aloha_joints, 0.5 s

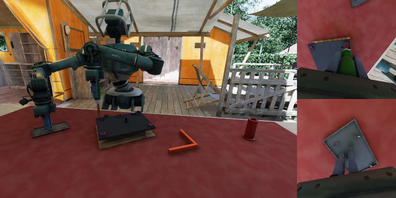R joints 71 39 -83 83 76 -83 109, 519 -214 27, 0 1 -100, -91 -42 -1, 11. L joints 84 16 -75 92 84 -104 -5, 447 18 187, 1 1 -100, -98 -18 -1, 34. Torso joints 339. Base. Camera 1069 346 370, -95 -11 -30, -12 99 2
[1.460, 0.271, -1.304, 1.612, 1.458, -1.812, -0.079, 0.31, 1.244, 0.679, -1.453, 1.447, 1.331, -1.449, 1.901, 0.10, 0.339, 0.000, 0.000, 0.000]

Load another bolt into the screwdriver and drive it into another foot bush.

[1.452, 0.273, -1.309, 1.614, 1.453, -1.805, -0.082, 0.00, 1.223, 0.672, -1.458, 1.431, 1.317, -1.427, 1.896, 0.10, 0.339, 0.000, 0.000, 0.000]
